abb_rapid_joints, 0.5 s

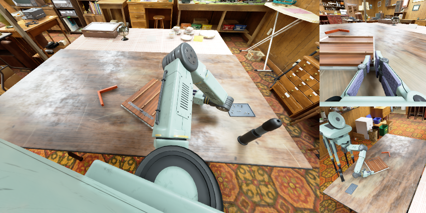R joints -15 109 131 104 112 115 -154, 741 36 794, 31 92 -26, 95 -32 0, 12. Torso joints 578. Base. Head 19 53. Camera 226 24 1298, 56 19 -80, 32 -95 0
MoveAbsJ [-15.4,109.5,130.5,104.3,111.6,115.4,-154.1], vmax, fine, tool0;
g_MoveTo 12.3;
Set_torso [577.6];
Set_base [0.0,0.0,0.0];
Set_head [18.7,53.4];

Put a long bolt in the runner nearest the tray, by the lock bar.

MoveAbsJ [-15.3,109.2,130.7,104.1,111.7,115.4,-154.2], vmax, fine, tool0;
